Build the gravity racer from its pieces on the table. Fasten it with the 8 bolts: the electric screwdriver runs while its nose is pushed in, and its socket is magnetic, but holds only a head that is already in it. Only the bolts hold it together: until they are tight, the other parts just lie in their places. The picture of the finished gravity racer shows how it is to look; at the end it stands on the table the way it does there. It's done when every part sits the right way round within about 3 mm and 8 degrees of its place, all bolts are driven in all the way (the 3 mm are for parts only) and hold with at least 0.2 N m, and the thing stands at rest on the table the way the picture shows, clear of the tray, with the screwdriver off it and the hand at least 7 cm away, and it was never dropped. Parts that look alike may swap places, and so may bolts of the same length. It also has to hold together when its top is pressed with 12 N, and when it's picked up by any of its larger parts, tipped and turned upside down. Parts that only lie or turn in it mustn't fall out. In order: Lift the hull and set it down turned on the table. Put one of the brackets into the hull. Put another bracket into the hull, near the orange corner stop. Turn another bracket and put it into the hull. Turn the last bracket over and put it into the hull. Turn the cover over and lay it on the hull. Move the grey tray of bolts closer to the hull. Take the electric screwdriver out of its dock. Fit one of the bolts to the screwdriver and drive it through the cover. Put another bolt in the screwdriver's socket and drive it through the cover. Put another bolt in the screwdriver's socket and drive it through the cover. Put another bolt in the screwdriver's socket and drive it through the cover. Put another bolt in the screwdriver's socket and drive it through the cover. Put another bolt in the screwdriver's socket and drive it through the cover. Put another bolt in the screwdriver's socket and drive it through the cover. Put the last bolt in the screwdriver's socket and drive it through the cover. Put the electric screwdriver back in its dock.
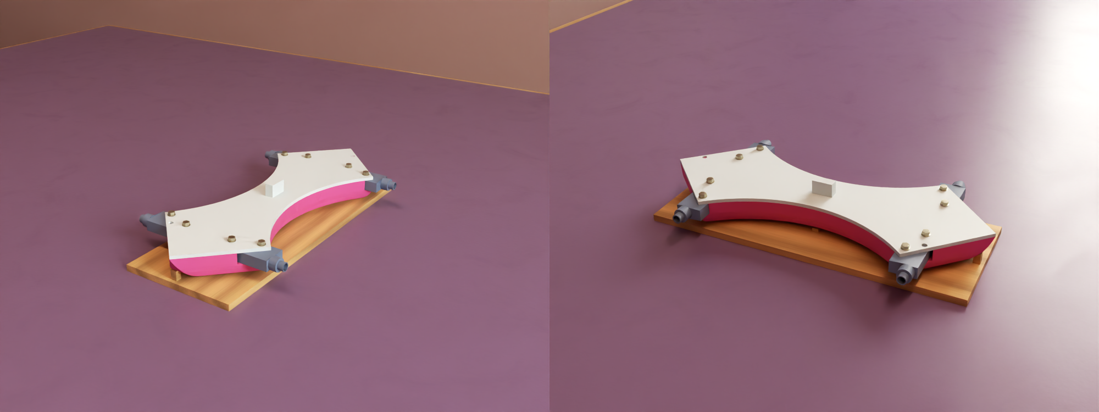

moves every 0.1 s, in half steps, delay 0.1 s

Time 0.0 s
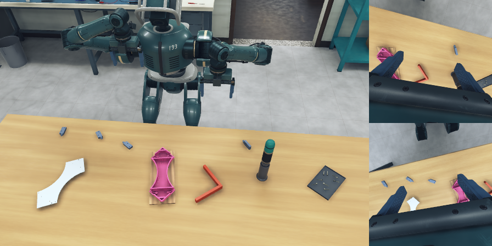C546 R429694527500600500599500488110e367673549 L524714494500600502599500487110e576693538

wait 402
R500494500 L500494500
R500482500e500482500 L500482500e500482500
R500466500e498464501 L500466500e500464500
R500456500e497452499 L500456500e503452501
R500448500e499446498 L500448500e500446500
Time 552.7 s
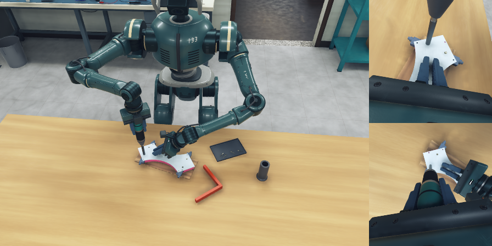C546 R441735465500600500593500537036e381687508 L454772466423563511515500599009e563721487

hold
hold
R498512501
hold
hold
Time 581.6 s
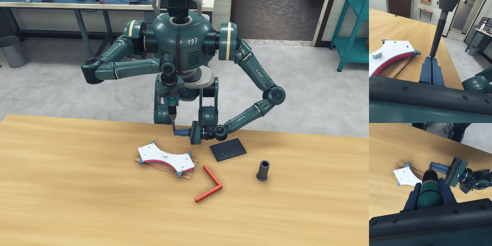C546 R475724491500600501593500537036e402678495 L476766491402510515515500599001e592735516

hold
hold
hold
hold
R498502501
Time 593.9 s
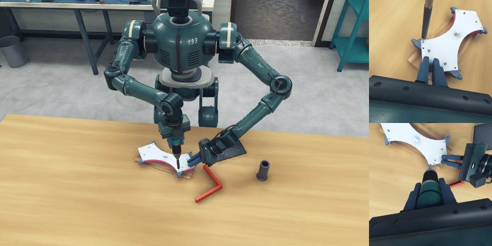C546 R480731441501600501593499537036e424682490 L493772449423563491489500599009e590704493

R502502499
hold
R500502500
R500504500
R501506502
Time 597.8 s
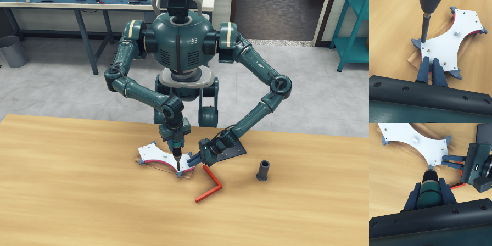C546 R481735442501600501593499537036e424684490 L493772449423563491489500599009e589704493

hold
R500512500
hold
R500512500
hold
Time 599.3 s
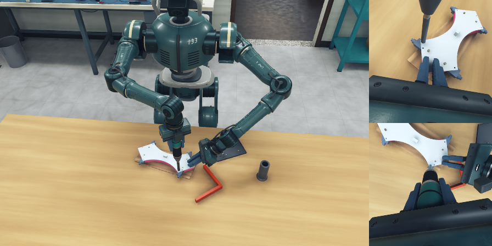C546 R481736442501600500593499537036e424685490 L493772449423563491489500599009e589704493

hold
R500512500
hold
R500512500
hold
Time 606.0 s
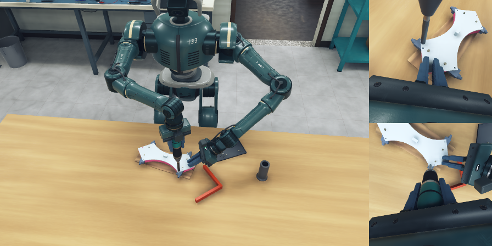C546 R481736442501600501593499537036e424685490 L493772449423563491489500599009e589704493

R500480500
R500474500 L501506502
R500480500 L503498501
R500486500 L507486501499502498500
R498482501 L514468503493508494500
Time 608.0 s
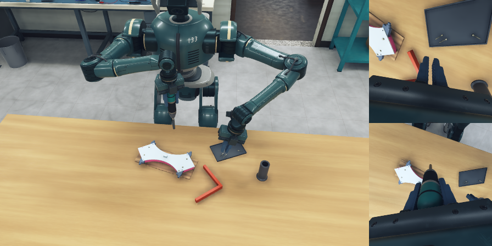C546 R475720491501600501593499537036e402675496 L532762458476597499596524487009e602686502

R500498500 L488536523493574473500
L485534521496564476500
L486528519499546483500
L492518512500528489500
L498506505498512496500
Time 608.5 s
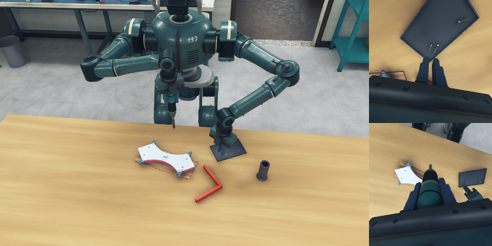C546 R475719491501600501593499537036e402675496 L529771463499600501573501432009e593687493

hold
L500500500
hold
hold
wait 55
L501508502
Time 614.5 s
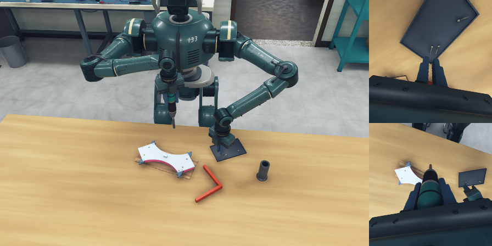C546 R475719491501600501593499537036e402675496 L528772464501600500569500428009e592687492

L502520506502502499500
L505528507
L505532507
L505528507
L503520503
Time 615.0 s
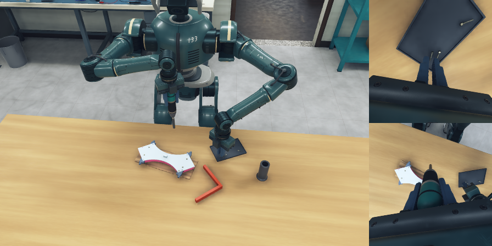C546 R475719491501600501593499537036e402675496 L529778466501600501568500427009e591690492

L502514499
L499510498
L499508498
L500508500500500500503
L500506500500500500503
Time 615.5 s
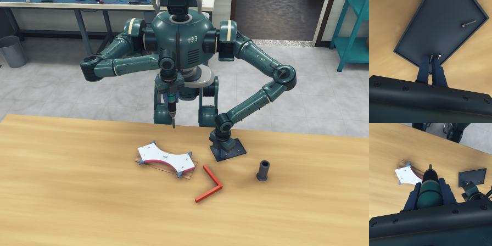C546 R475719491501600501593499537036e402675496 L529780465501600501569500427009e591691492

L500506500500502500489
hold
L498506501501500502500
hold
hold
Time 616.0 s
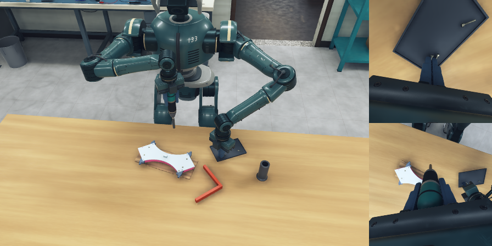C546 R475719491501600501593499537036e402675496 L529780465502600501569500427001e591691491

hold
hold
hold
hold
hold
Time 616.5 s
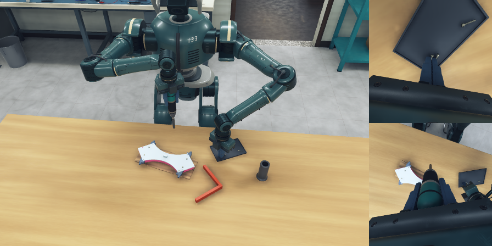C546 R475719491501600501593499537036e402675496 L529780465502600501569500427001e591691491

hold
hold
hold
hold
hold
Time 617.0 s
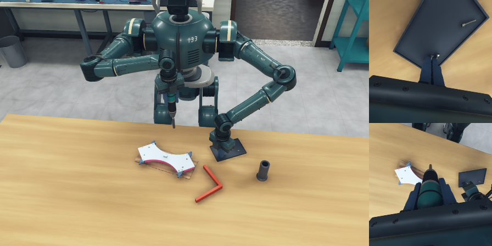C546 R475719491501600501593499537036e402675496 L529780465502600501569500427002e591691491

hold
hold
hold
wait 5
L501506502501500502514
L501506502501500502506
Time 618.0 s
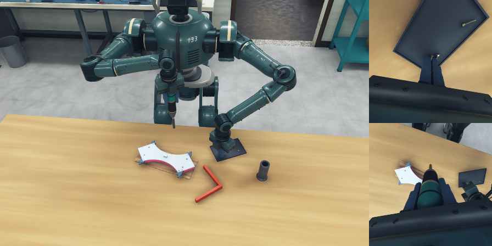C546 R475719491501600501593499537036e402675496 L529780465502600501569500427002e591691491

L502506499500500500504
L501506502
L501504502
L501496502
L500486500
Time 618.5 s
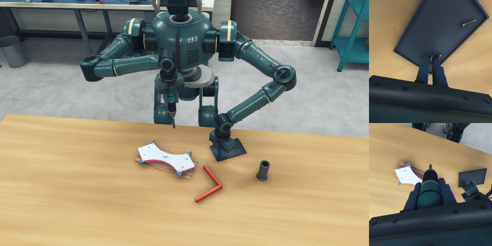C546 R475719491501600501593499537036e402675496 L529780465501600501569500427010e591691491

L496468495
L492454491
L491458489
L492468491
L494482496
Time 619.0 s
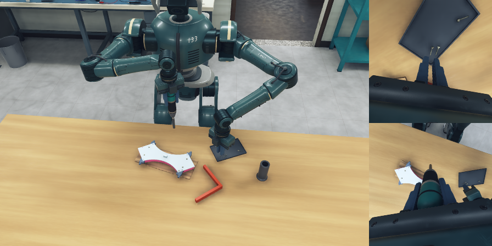C546 R475719491501600501593499537036e402675496 L528772464501600501569500427010e591688492

L497492499
hold
hold
hold
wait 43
L503500501500496500500
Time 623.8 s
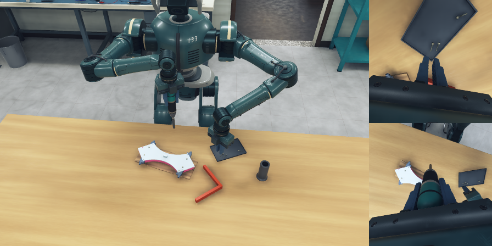C546 R475719491501600501593499537036e402675496 L527769463501600501569500427010e591687491

L508500503500486500500
L515502505500470500500
L525502507500446500500e520498516
L533502510500428500500
L538502512500420500500
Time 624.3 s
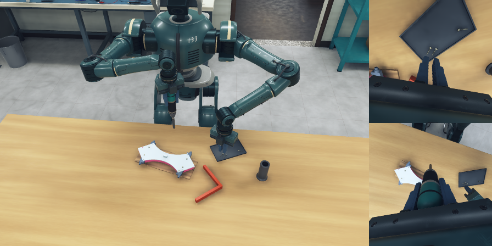C546 R475720491501600501593499537036e402675496 L532770464501600501588500452010e594687494

L540502513500418500500
L540502511500416500500
L537502510501416502504e528498530
L538502512501416502500
L538502512500416500497
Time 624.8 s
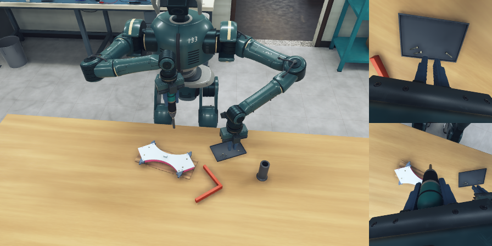C546 R475720491501600501593499537036e402676496 L543770468499600502596500528014e602687502

L540502511500416500500
L539502510500418500500
L536504509500420500500
L532504508500428500500
L525504507500446500500e512496519
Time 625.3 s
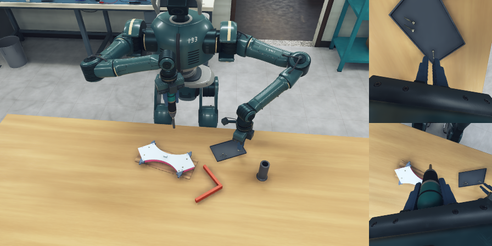C546 R475719491501600501593499537036e402676496 L553771471498600501548500588011e609689511

L517502504500466500500
L507500501500484500504
hold
hold
L500500500500502500497
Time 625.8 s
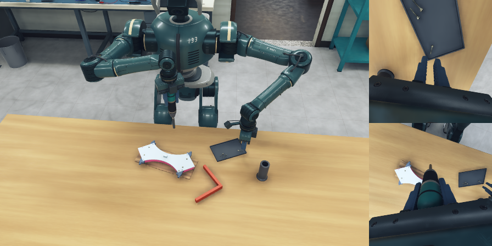C546 R475719491501600501593499537036e402676496 L556772472498600501528500596015e611688514

hold
hold
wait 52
L494506501500498500500
L486514502
L478522505501496497500
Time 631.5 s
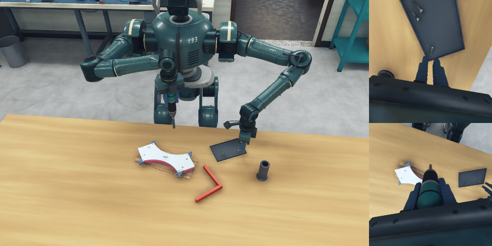C546 R475719491501600501593499537036e402676496 L555773472498600501528500596012e611688513

L473528507
L476528506500496500500
L486524504
L494518501
L498514501
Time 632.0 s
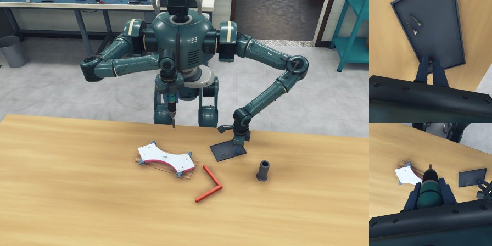C546 R475719491501600501593499537036e402676496 L550779473499600501525499597012e607691508

L500508500
hold
hold
L500500500500500500503
L500500500500500500503
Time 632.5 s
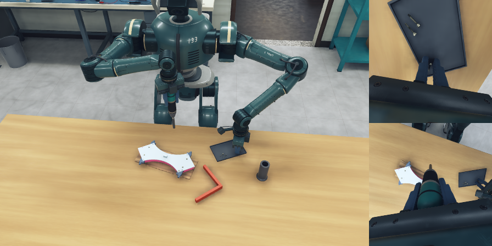C546 R475719491501600501593499537036e402676496 L550781473499600501525499597013e606692507

L500502500500500500497
hold
L500502500500500500497
hold
hold
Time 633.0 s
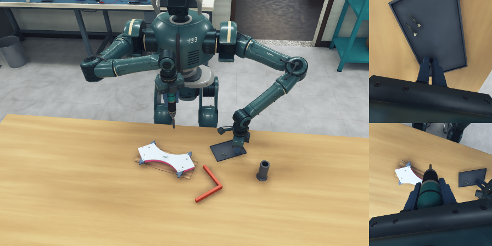C546 R475719491501600501593499537036e402676496 L550781473499600501525499597008e606692507

hold
L501500502500500500497
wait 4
L500502500500500500507
hold
hold
L497500503
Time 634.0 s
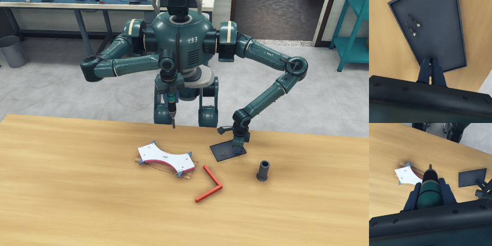C546 R475719491501600501593499537036e402676496 L550781473499600501525499597006e606692507

L494500507
L491500510
L491502510
L493502505500500500514
L497502503500500500505
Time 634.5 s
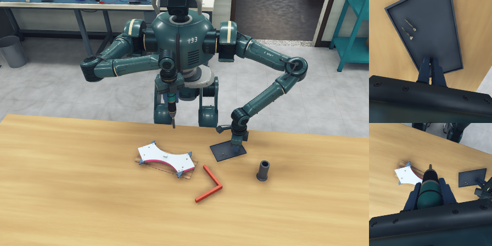C546 R475719491501600501593499537036e402676496 L548781475499600501525500597007e606692507

hold
hold
L500500500
L499496498
L501488497
L506478498
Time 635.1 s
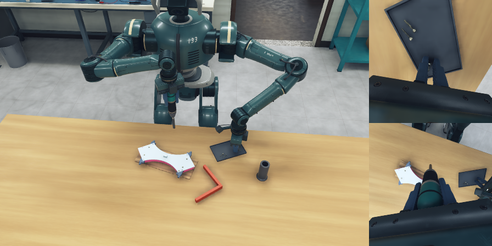C546 R475720491501600501593499537036e402676496 L548780475499600501525500597012e606692507

L514472496500500500503
L525470494
L530472494500500500497
L525478494
L517484495
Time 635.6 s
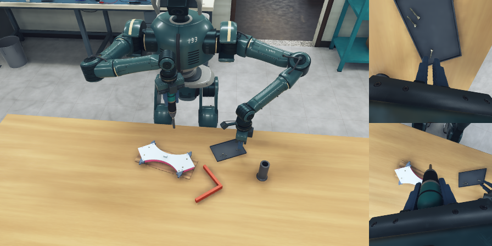C546 R475719491501600501593499537036e402676496 L553773474499600500525500597012e610690512

hold
hold
hold
L500500500500500500503
hold
hold
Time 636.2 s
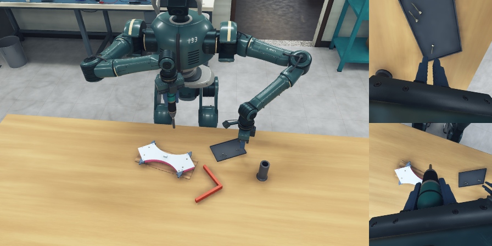C546 R475719491501600501593499537036e402676496 L555772473499600501525500597015e611689514

L500500500500500500497
hold
L500500500500500500497
hold
hold
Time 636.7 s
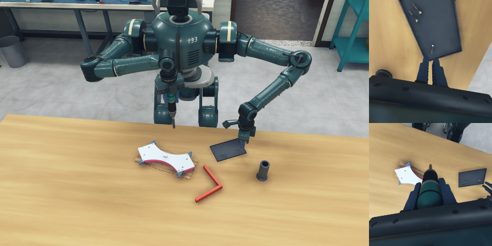C546 R475719491501600501593499537036e402676496 L555772473499600501525500597010e611689514

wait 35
L498506501500498500500
L493516503500494500503
L489524505500490500500
L489530505500490500500
L491530504500492500500e488504483
L495524504
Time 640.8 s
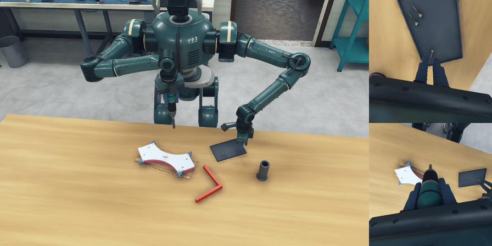C546 R475719491501600501593499537036e402676496 L553776474499600501519500598013e609691511

L498516501500498500500
L503512501
L502508499
hold
hold
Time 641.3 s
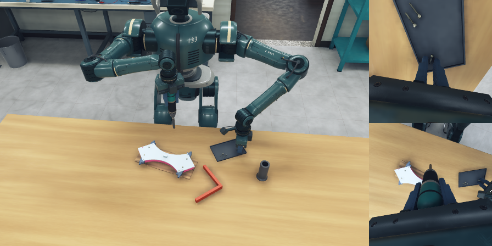C546 R475719491501600501593499537036e402676496 L553781474499600501517499599012e608691509

L500500500500500500497
hold
hold
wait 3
L501500502500500500503
L501500502500500500503
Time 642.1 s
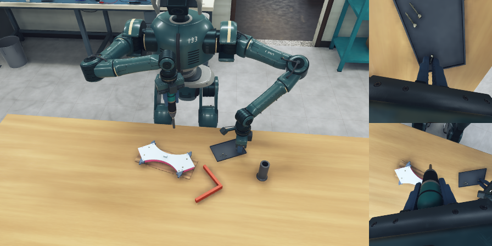C546 R475719491501600501593499537036e402675496 L553781474499600501517499599009e608691509

L500500500500500500496
hold
hold
hold
L500500500500500500495
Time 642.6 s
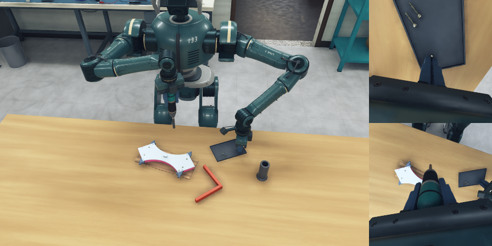C546 R475719491501600501593499537036e402675496 L553781474499600501517499599003e608692509

hold
hold
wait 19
L500494500
L498484501501500502500
L494470502500500511500
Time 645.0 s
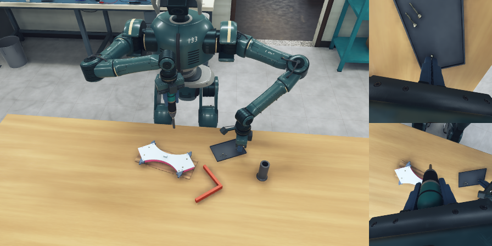C546 R475719491501600501593499537036e402675496 L553780474499600501517499599002e608691510

L491458504502500521500
L480456509507500536500
L465460515509500551500
L448464516509500557500
L434468517508500560500
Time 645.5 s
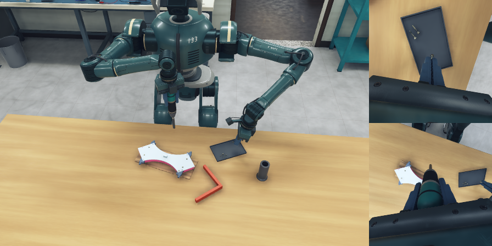C546 R475719491501600501593499537036e402676496 L547770477468595506517500599002e614689519

L421474518509498561500
L413480520510498559500
L405484521508498555500
L400490521507498551500
L398494521508500549500e476540464
